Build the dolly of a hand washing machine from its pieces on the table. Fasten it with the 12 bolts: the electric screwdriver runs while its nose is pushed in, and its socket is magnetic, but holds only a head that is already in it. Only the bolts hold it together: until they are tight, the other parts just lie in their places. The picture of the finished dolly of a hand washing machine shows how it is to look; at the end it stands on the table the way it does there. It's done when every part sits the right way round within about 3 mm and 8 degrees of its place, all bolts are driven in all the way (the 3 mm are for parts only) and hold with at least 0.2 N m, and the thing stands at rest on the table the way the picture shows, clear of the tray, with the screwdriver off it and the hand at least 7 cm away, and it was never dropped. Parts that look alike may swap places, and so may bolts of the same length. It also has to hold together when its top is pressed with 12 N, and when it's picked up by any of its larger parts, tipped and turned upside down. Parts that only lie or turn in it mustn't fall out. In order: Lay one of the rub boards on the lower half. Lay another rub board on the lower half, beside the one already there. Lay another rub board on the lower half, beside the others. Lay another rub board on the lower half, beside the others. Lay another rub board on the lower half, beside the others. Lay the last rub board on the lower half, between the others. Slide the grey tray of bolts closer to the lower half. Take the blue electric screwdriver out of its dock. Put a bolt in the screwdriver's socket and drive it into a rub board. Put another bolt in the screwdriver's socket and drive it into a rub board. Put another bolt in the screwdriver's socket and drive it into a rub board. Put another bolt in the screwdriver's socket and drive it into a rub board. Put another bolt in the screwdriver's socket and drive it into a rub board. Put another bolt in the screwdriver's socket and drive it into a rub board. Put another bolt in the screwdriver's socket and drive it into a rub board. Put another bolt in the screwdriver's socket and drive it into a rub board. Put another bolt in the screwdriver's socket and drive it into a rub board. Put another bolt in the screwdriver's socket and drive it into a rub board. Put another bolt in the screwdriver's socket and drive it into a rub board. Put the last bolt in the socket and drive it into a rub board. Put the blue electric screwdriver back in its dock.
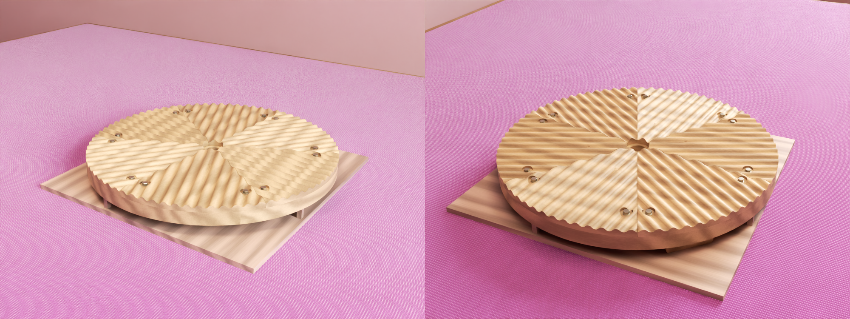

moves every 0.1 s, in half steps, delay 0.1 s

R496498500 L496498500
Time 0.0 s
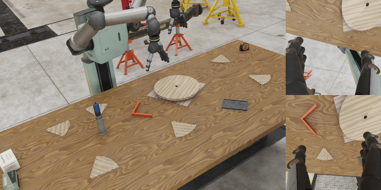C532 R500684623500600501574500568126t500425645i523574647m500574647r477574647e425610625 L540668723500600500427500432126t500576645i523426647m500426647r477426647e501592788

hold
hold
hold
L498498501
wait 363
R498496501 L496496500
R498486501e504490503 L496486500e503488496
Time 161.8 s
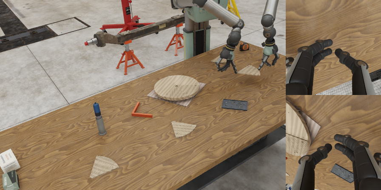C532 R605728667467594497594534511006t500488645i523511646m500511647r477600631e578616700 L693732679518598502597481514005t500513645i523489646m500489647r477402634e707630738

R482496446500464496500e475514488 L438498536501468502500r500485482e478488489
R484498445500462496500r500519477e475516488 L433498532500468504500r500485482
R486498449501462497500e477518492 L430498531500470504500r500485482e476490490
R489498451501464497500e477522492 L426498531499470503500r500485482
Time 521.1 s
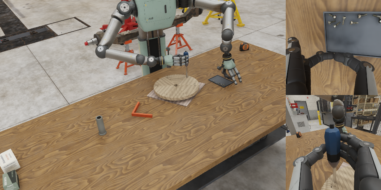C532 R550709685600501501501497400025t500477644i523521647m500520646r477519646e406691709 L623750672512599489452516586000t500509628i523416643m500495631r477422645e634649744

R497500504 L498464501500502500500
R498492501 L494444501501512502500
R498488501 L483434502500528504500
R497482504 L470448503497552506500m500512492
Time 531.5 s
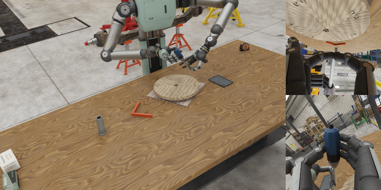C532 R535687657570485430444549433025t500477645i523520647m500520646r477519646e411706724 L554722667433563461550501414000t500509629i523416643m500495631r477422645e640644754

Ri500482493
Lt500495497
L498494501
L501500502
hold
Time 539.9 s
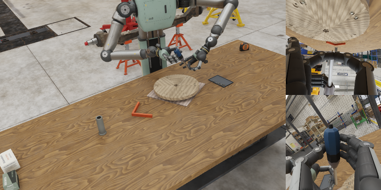C532 R535688657570485430444549433025t500477645i523520647m500519646r477519646e411706725 L555722667433563461550500414000t500508628i523416643m500497630r477422645e641644754

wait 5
Li500497498
L498498501t500498499i500495497m500502498r500493497
L499500503t500502500i500490493m500495500r500486492
L500504504t500505501i500483488m500492501r500482489
L503506505i500488491m500492501r500484490
Ri500482493 L507512505t500503500i500490492m500494501r500487490
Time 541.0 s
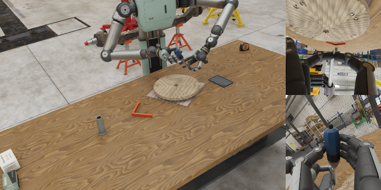C532 R535688657570486430444549433025t500477645i523520647m500519646r477519646e411706725 L555723667432562461550500413001t500511629i523407637m500492630r477407637e641645754

R496494502 L513516507i500495496r500493494
R488488500 L522510511m500499500
R481480499500498500500 L536504512502498499500t500502500i500496496m500499500
R478476505496490505500 L556502515510492501500i500496496m500499500
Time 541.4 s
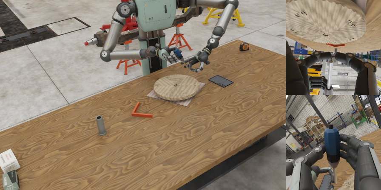C532 R534687657570485430444549433025t500477645i523520647m500519646r477519646e410705725 L559725669433563461550500414007t500513629i523401632m500488631r477400632e641646756

R482478517491482509500 L570502516520480503500
R496490530489472513500 L566506507537464505500
R510500540485464515500 L556512499550450504500
R518510541484462516500 L549514494555442504500e493486483
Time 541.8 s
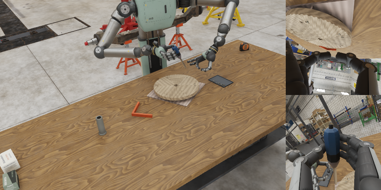C532 R532684662582487444452540422025t500477645i523520647m500519646r477519646e400697721 L573727671438569462566519428009t500514629i523401633m500487631r477400632e644644763

R519512540482462517500e480456472 L545514494553440505500
R520512544481460515500 L545514494550436504500e492492477
R520514546483460514500 L545516496548434501500
R520506544481460511500 L546508493544432501500
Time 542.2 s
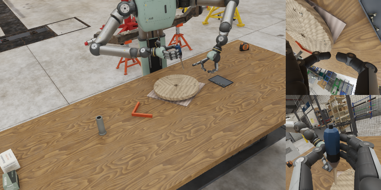C532 R537688671595492471473524407025t500477645i523520647m500519646r477519646e395688716 L584731669453581466588542477009t500514629i523401633m500487631r477400632e643643760

R520510544481460511500 L544514497541430500500
R521512543480458509500 L545516496538428499500
R523512542479460507500 L545516494536426499500e484498467
R521514539482464505500e531488460 L545516494530426497500
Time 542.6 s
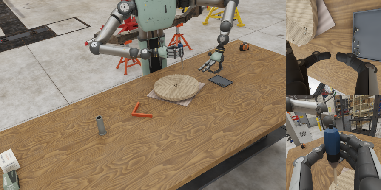C532 R541690681600497501502509400025t500477645i523520647m500519646r477519646e397683710 L595735668469591471583540537009t500514629i523401633m500487631r477400632e641642755

R518516533486468503500 L545512494528426496500e483502468
R511526524488478502500e529492477 L541516496523428496500
R507542517495486503500 L538530498519434494500
R502534508 L528538496512452493500
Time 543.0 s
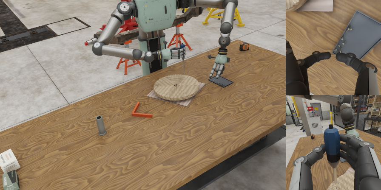C532 R545696688598501521521499402025t500477645i523519647m500519646r477519646e403682703 L605739667485596478550527582009t500514629i523401633m500487631r477400632e638642749

R500532504 L513552500507474496500
R498522501498500501500 L504546500502488499500
R499516503 L499532503
L497514504
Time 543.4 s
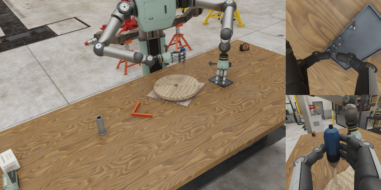C532 R545703688597501523523499403025t500477645i523519647m500519646r477519646e405684703 L608749666491598480534522591009t500514629i523401633m500487631r477400632e635647745

R499500503
L498498501
hold
hold
hold
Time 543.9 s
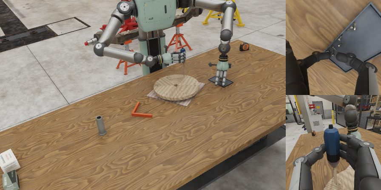C532 R545704688597501523523499403025t500477645i523519647m500519646r477519646e405684704 L608751666491598480535522591009t500514629i523401633m500487631r477400632e635648745

hold
hold
hold
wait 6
R501500502
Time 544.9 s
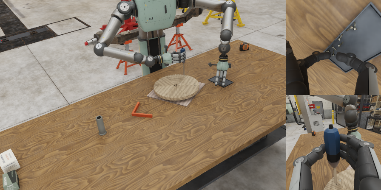C532 R545704688597501523523499403025t500477645i523519647m500519646r477519646e405684703 L608751666491598480535522591009t500514629i523401633m500487631r477400632e635648745

R502502499
R502502499
R501500502
hold
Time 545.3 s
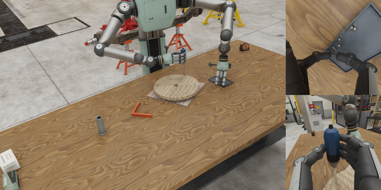C532 R546704688597501523523499403025t500477645i523519647m500519646r477519646e406685703 L608751666491598480535522591009t500514629i523401633m500487631r477400632e635648745

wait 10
R498500501
R498506501
R498510501
hold
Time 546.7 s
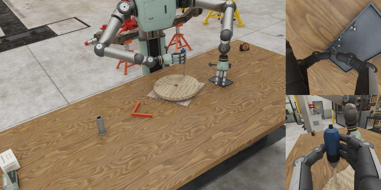C532 R546705688597501523523498403025t500477645i523520647m500519646r477519646e406685703 L608751666491598480535522591009t500514629i523401633m500487631r477400632e635648745

R499506503
hold
hold
hold
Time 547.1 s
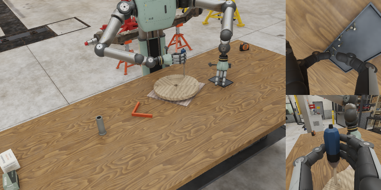C532 R546705688597501523523498403025t500477645i523520647m500519646r477519646e406685703 L608751666491598480535522591009t500514629i523401633m500487631r477400632e635648745

hold
R498504501
R498496501
R498488501
R498488501
hold
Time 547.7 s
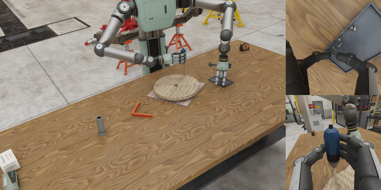C532 R546704688597501523523499403025t500477645i523519647m500519646r477519646e406685703 L608751666491598480535522591009t500514629i523401633m500487631r477400632e635648745

hold
R499496503
hold
hold
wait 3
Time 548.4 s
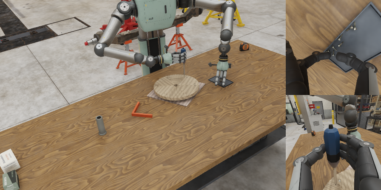C532 R546704688597501523523499403025t500477645i523519647m500519646r477519646e406685703 L608751666491598480535522591009t500514629i523401633m500487631r477400632e635648745

hold
hold
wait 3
R497502504
hold
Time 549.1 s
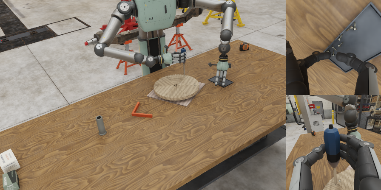C532 R546704688597501523523499403025t500477645i523519647m500519646r477519646e406685703 L608751666491598480535522591009t500514629i523401633m500487631r477400632e635648745

hold
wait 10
R498500501
R498506501
R499510503
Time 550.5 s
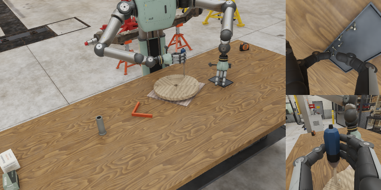C532 R546705688597501523523499403025t500477645i523519647m500519646r477519646e406685703 L608751666491598480535522591009t500514629i523401633m500487631r477400632e635648745

R499506503
hold
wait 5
R499504503
R499508503499500503500
